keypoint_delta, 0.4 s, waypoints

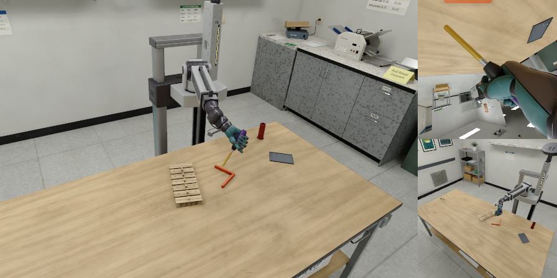R 226 793 1144, 44 -3 -90, 62 74 27, 0, tips 35 64 102, 19 31 73, 5 29 74, -9 26 68, -20 28 66. Base. Camera 1815, 4 55 84, 100 -6 0

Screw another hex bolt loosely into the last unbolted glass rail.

R502511500559493535546500532t497503499i500500494m500500500r500500495l501501486 B500500500
